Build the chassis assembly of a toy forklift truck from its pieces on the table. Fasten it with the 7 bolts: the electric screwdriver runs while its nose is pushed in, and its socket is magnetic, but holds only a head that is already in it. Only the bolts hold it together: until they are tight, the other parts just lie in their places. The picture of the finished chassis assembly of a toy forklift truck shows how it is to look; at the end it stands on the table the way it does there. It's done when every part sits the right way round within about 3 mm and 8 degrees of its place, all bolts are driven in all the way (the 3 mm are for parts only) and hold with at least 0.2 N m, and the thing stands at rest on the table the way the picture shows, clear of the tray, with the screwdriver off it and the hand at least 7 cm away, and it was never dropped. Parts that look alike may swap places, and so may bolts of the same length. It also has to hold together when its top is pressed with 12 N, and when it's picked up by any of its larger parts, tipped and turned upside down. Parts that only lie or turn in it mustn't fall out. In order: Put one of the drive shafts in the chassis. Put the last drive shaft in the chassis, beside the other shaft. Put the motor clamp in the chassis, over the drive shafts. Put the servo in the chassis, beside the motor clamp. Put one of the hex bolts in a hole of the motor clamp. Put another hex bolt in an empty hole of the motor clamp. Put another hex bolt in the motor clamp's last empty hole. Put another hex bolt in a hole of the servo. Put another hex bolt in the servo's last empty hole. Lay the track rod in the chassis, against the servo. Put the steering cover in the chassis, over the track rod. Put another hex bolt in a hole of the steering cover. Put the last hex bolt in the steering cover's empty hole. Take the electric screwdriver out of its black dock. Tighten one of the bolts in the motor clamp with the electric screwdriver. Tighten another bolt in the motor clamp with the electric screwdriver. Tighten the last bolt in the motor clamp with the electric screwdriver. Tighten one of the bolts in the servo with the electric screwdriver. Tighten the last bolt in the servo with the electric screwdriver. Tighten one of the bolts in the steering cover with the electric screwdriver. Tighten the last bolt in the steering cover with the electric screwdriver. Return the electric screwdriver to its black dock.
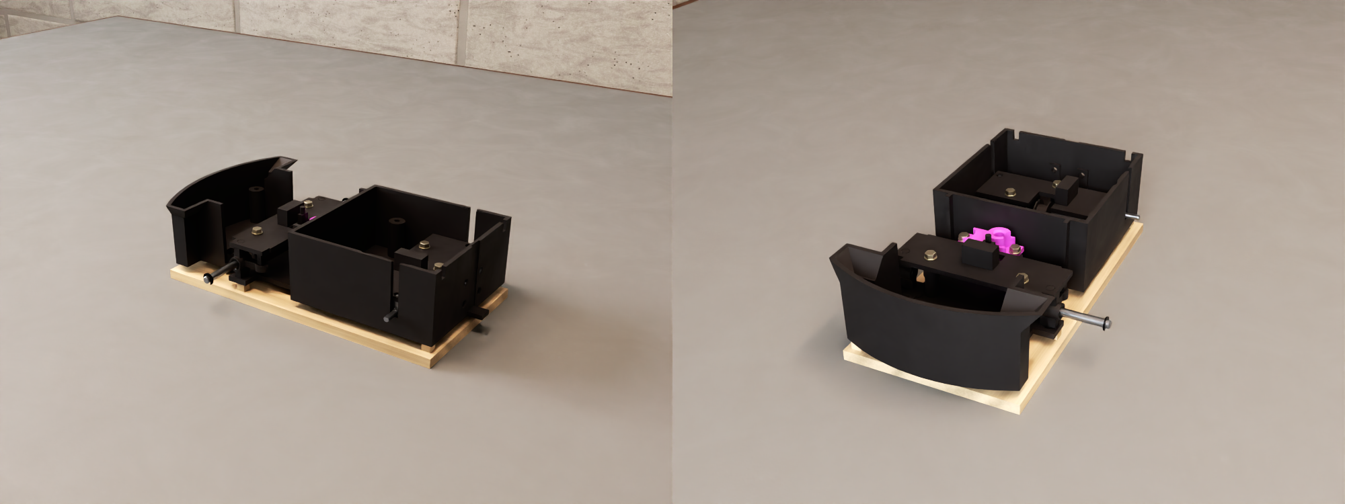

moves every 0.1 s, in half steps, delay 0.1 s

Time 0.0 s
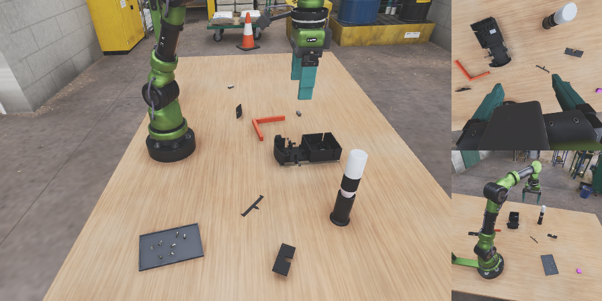C537 R540570397500600500496500400094e473521435

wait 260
R502500508500506500460
R507500522499518502460
R511506540499530502460
R512520554499544502500
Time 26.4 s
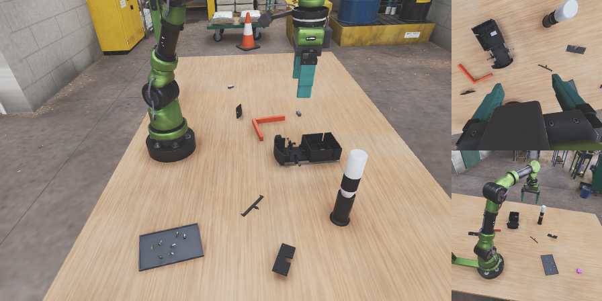C537 R541571401499600500483499401092e473521436

R513530564498552504460
R518536568498556504460
R520538569498556504472
R520542569498556504500
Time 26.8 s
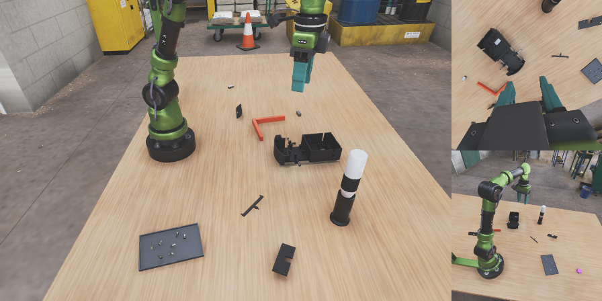C537 R544577413497600499451497413042e473520440

R519544571498558504500
R519544571496558503500
R519542571496558503500
R520542569496558503500
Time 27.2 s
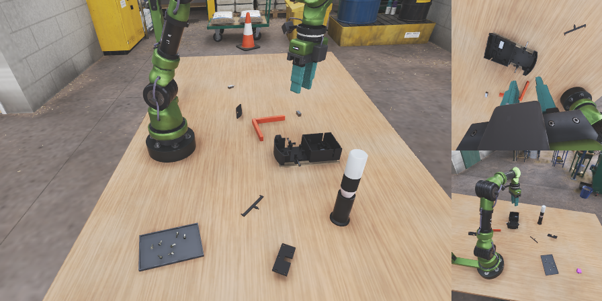C537 R549587431493600498417493445035e477521445

R521544568495560502500
R521548570494562503500
R522552573494562503500
R525552577495562502500
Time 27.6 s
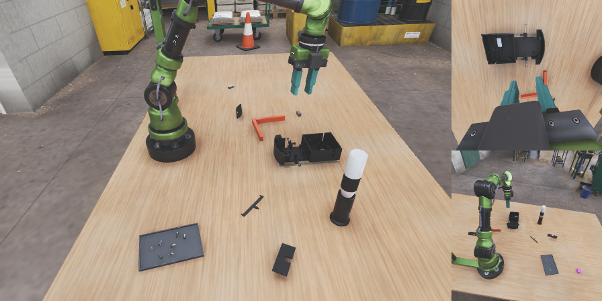C537 R554598446490599497401489487035e483525450

R526554579495562502500
R524558578492564502500
R523560580490566502500
R521560584490568502500
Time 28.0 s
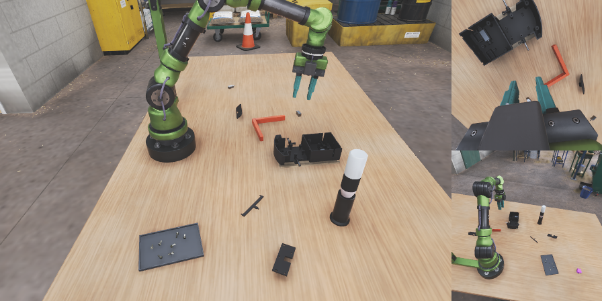C537 R559610463486599497407488534035e492531458

R520560586490568502500
R522560586490568502500
R522562586487568502500
R521566584487568502500
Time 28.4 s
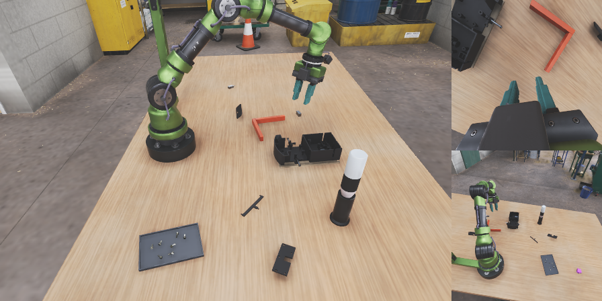C537 R563623481483598496435492576035e501542470

R521570579488564501500
R519570571488560501500
R515562556490548502500
R510546537494532499500
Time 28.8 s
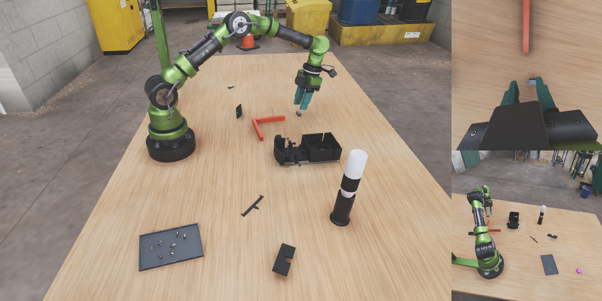C537 R567636495480598496469498595035e506553478

R504528518496516498500
R501512507
hold
hold
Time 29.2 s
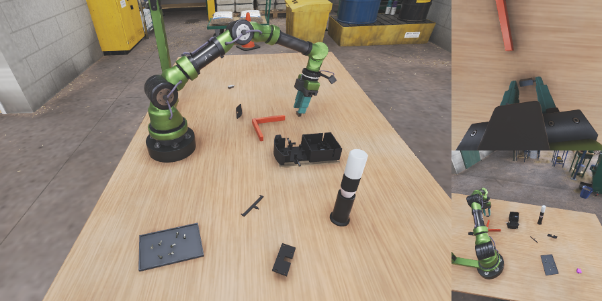C537 R568641499480598495480500598035e508560482

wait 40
R500502500
R503506499
R505512498
R503512499
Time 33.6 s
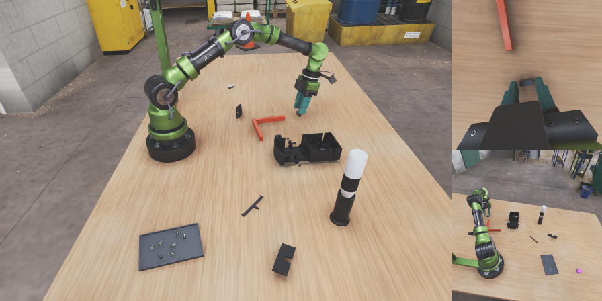C537 R568642499480598495480500598035e508560482

R500510500
R500506500
R500504500
R500502500
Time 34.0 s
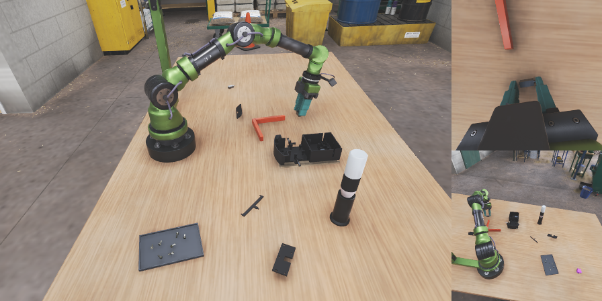C537 R568644499480598495480500598035e509561482

hold
hold
R500500500499500502465
hold
hold
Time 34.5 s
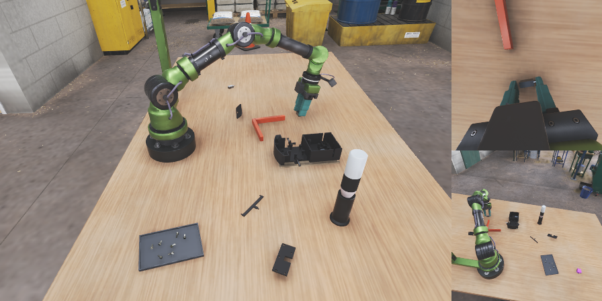C537 R568644499479598495480500598035e509562482

hold
hold
hold
hold
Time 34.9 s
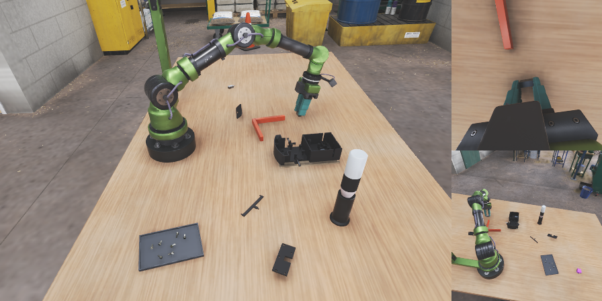C537 R568644499479598495480501598026e509562482

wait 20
R500498500
R499492502
R501484503
R501476503503500499500
R503472499511492497500
R506472497523478492500
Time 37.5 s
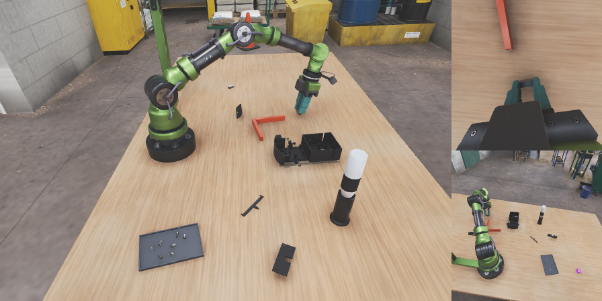C537 R568641499479598496480500598026e509560482

R508478493534468487500
R509486491542462481500
R510492490544458478500e497456426
R509496491544456473500
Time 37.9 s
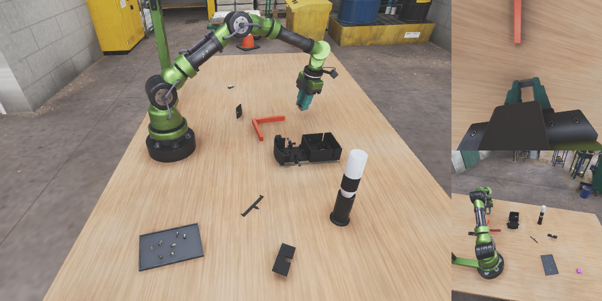C537 R570637498487598515458481589026e507551473

R509498491544456469500
R510500490541458465500
R508500489539460462500
R508502489537462461500
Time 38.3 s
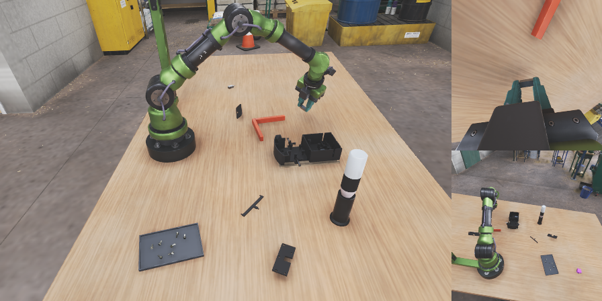C537 R572636496499590543428470562026e507545456

R508504489533466459500
R507508490532468458500
R506510492529472459500
R506514489524478463500
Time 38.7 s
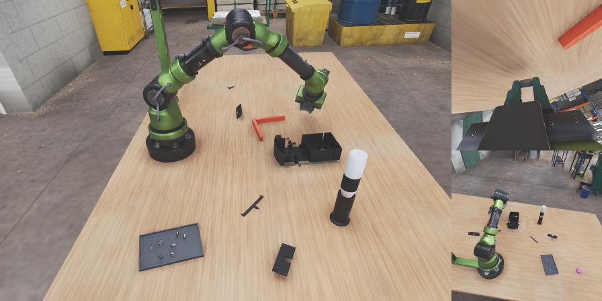C537 R573637494511575565408483534026e508547438

R505518491518486471500
R502522496508492484500
R500520500504496493500
hold
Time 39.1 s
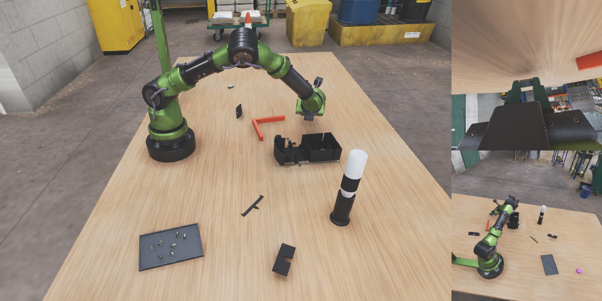C537 R574641492517563576402499522026e509555425

hold
hold
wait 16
R500502500
R502504501
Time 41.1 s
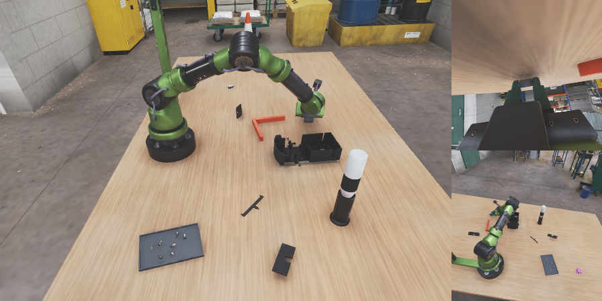C537 R574642492517562576402500522026e510557425

R502506501
R503504499
R503502499
hold
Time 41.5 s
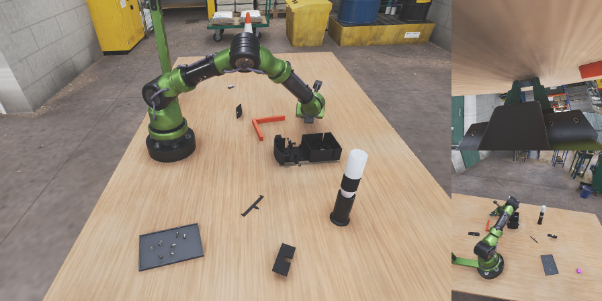C537 R575643492517562576402500522026e510558425

R499500502500500500514
R499500502500500500511
hold
hold
hold
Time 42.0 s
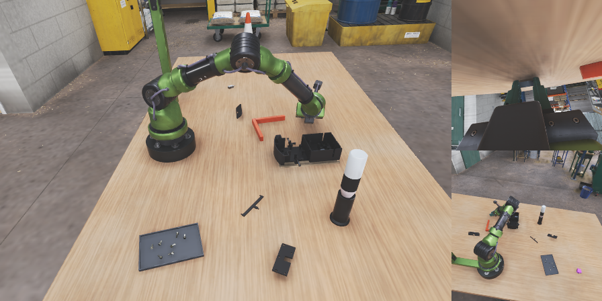C537 R575644492517562576402500522036e510558425

hold
hold
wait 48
R500494500
R500474500498500499500
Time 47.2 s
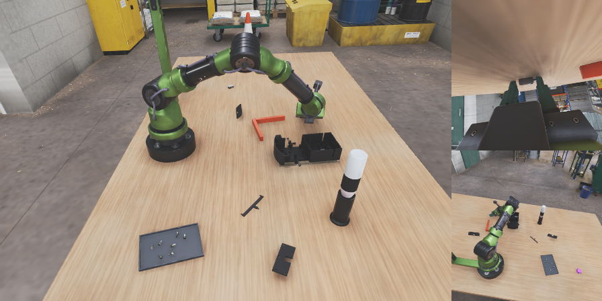C537 R575643492517562576402500522037e510557425

R500460500496496495500
R499466502484484487500
R499480502473474479486
R501490503465464472500
